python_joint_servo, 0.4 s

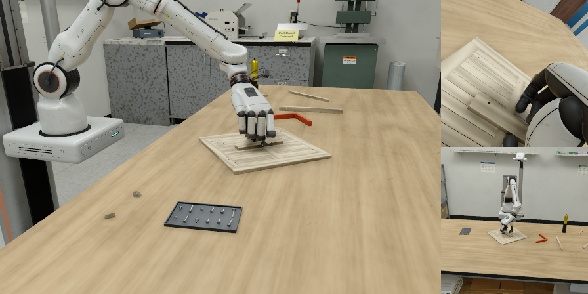R joints -15 34 92 -66 56 84, 734 54 775, 3 -3 -100, 63 -78 4, 25, tips 24 34 155, 24 99 156, 9 61 105, -14 57 94, -30 56 85. Torso joints 380. Base. Camera 941 -1023 1167, -28 90 -34, 96 29 -1
arm.servo_j([-0.262, 0.594, 1.607, -1.143, 0.983, 1.473])
arm.gripper.move(0.025)
arm.move_thumb(0.024, 0.034, 0.155)
arm.move_index(0.024, 0.099, 0.156)
arm.move_middle(0.009, 0.061, 0.105)
arm.move_ring(-0.014, 0.057, 0.094)
arm.move_little(-0.030, 0.056, 0.085)
torso.move(0.380)
base.move(0.000, 0.000, 0.000)

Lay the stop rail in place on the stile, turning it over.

arm.servo_j([-0.262, 0.601, 1.609, -1.148, 0.977, 1.485])
arm.move_thumb(0.024, 0.034, 0.154)
arm.move_ring(-0.014, 0.058, 0.093)
arm.move_little(-0.030, 0.056, 0.084)
